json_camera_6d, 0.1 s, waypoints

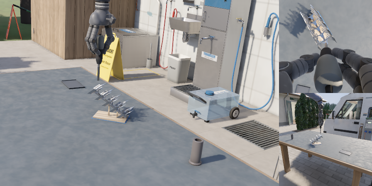R -176 -192 1584, -8 95 30, -73 15 -67, 19, tips 0 -21 176, 15 21 178, -15 20 178. Base. Camera 657, 8 -94 -32
{"arm": {"position": [-0.176, -0.192, 1.584], "rotation": [0.680, 0.272, -0.681, -0.729, 0.147, -0.668], "gripper": 0.019, "thumb": [0.000, -0.021, 0.176], "index": [0.015, 0.021, 0.178], "middle": [-0.015, 0.020, 0.178]}, "base": [0.000, 0.000, 0.000]}

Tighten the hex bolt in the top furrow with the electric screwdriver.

{"arm": {"position": [-0.175, -0.178, 1.591], "rotation": [0.680, 0.273, -0.681, -0.729, 0.146, -0.669], "gripper": 0.004, "thumb": [0.000, -0.001, 0.168], "index": [0.015, 0.002, 0.170], "middle": [-0.015, 0.004, 0.171]}, "base": [0.000, 0.000, 0.000]}
